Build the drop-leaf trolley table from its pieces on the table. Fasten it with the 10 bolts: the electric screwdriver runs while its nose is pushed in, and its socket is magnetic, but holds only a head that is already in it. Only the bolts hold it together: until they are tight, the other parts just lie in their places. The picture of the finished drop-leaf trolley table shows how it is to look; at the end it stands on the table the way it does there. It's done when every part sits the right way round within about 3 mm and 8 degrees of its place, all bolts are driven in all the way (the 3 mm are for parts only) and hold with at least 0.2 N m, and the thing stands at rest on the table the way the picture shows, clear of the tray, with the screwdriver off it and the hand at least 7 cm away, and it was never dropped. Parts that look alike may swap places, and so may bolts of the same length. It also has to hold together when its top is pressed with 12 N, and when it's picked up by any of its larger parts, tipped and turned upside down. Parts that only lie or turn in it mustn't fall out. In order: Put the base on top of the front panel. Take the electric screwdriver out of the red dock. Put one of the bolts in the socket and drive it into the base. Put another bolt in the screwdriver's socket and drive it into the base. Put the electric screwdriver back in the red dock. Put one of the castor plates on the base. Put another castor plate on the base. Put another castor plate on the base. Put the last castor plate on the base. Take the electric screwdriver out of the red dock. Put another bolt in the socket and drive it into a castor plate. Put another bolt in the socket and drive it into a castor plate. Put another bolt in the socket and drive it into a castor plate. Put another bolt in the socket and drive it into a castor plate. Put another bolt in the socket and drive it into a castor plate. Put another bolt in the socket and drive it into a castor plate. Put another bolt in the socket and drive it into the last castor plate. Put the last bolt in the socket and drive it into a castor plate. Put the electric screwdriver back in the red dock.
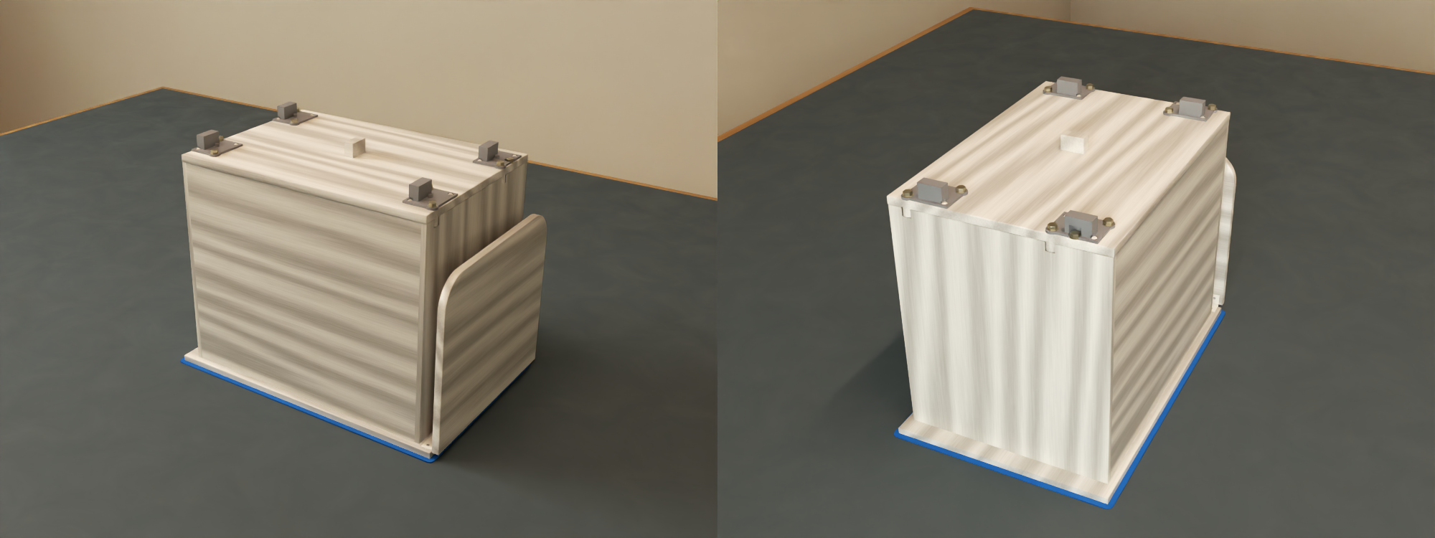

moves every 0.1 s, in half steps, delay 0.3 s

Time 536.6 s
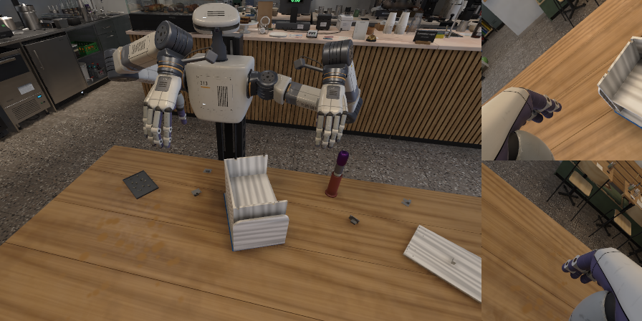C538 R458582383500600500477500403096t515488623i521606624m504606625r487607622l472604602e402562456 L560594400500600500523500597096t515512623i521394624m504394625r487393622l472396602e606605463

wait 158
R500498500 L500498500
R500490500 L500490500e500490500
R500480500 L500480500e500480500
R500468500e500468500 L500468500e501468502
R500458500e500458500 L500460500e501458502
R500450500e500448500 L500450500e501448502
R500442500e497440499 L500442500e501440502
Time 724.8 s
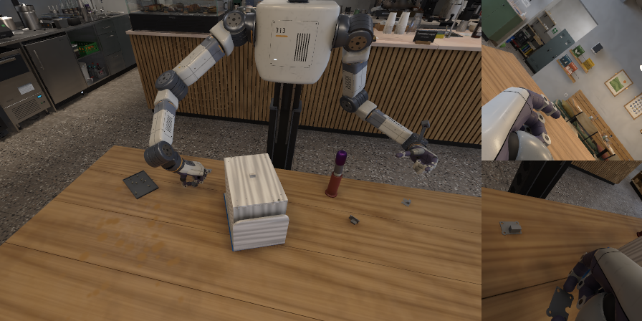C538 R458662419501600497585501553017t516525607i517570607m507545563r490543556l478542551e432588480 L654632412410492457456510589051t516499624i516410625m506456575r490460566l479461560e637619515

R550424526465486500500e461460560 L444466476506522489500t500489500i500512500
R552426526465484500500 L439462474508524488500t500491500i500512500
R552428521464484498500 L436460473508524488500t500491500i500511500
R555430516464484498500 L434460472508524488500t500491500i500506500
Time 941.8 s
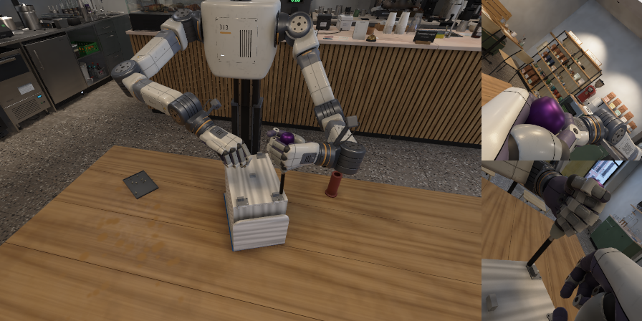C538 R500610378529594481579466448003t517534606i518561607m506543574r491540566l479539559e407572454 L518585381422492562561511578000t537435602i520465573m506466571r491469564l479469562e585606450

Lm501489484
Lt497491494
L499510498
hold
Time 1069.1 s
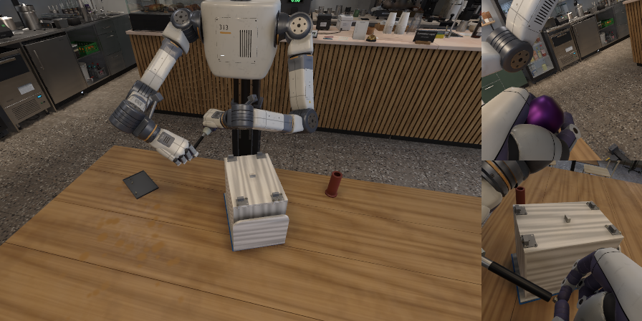C538 R458620405521590538588500453000t518542605i520554607m507545562r490543556l478542551e405596472 L477620451488587548583536456000t537435602i520465572m505466570r491468564l478469561e563617458

R503500503
R503502503
hold
hold
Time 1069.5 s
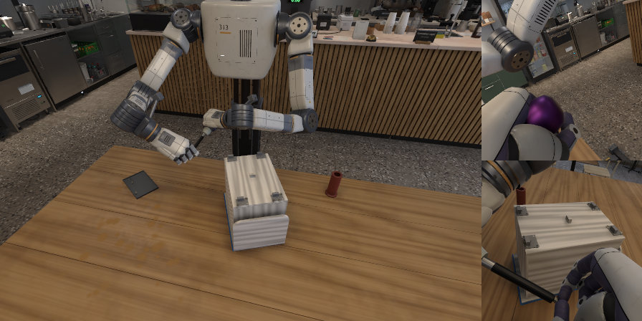C538 R459620406521590539588500453000t518542605i520554607m507545562r490543556l478542551e404596473 L477620451488587548583536456000t537435602i520465572m505466570r491468564l478469561e563617458

R498496501
R496492502
R496492500
R500494500 L500500500
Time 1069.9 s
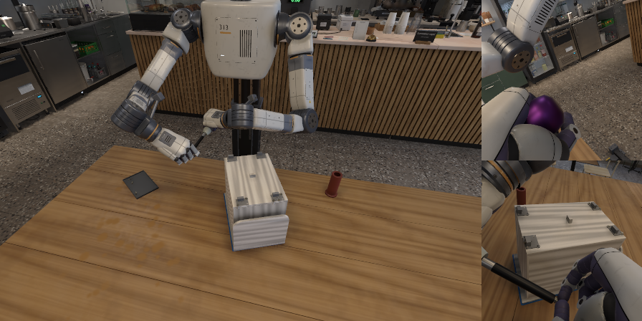C538 R459620406521590539588500453000t518542605i520554607m507545562r490543556l478542551e404597473 L477620451488587548582536456000t537435602i520465572m505466570r491468564l478469561e563617458

R504500500
R509508501 Lt497495498
R505508502 Ll499489487
R498504505
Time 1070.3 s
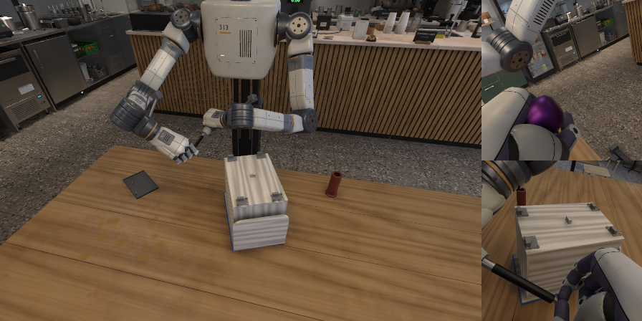C538 R459619406521590539588500452000t518542605i520554607m507545562r490543556l478542551e404596472 L477620451488587547582536456000t537435602i520465572m505466570r491468564l478469561e563617458

hold
R501496502
R503494503t503509494
R508496508 Lt497494496
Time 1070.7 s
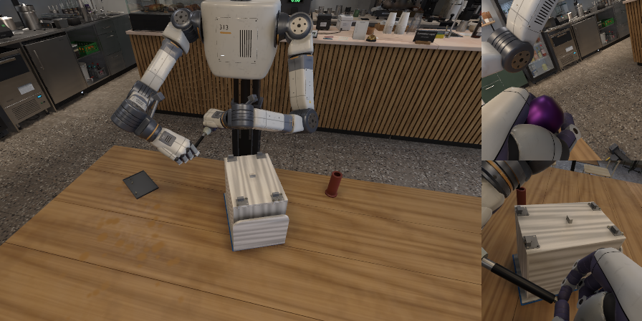C538 R459620407521590539588500452000t518542605i520554607m507545562r490543556l478542551e404597473 L477620451488587547582536456000t537435602i520465572m505466570r491468564l478469561e563617458

R508498514
R509498516
Lm502489486l499490488
R506498508t503510494
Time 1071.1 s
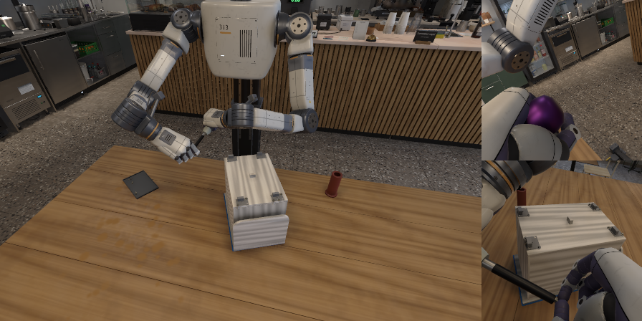C538 R459620407521590538588500452000t518542605i520554607m507545562r490543556l478542551e404597473 L478620451487587547582536456000t536435602i520465572m505466570r491468564l478469561e563617458

R504502505t503509494
Rt503510494
R501502502
R498502496
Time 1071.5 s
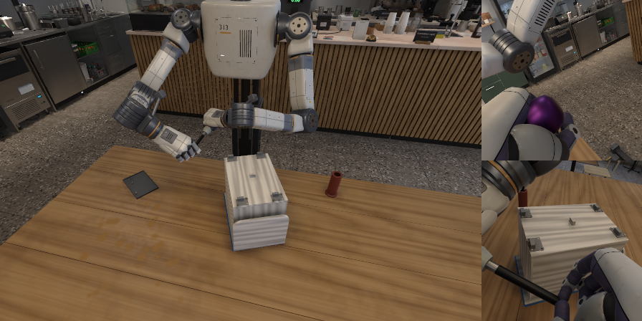C538 R460619408521590538588500452000t518542605i520554607m507545562r490543556l478542551e404597474 L478620451487588547582536456000t536435602i520465572m506466570r491468564l478469561e563617458

R498502494
R499502494 Lm501489486
R498500496
hold
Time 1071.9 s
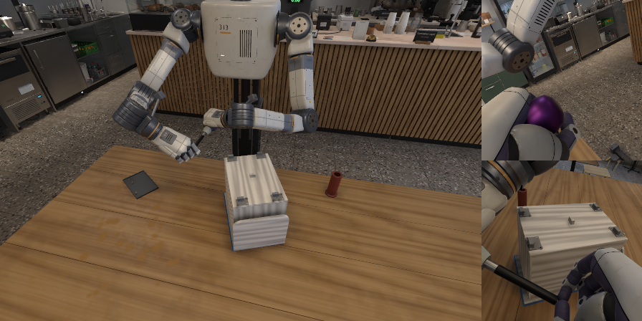C538 R459620407521590539588500452000t518542605i520554607m507545562r490543556l478542551e404597473 L477620451487587547582536456000t536435602i520465572m506466570r491468564l478469561e563617458

Lr498490493l500489488
hold
R499500498 Lt498495497
hold
Lr499490492
Rt502508495i501491494 Ll499490488
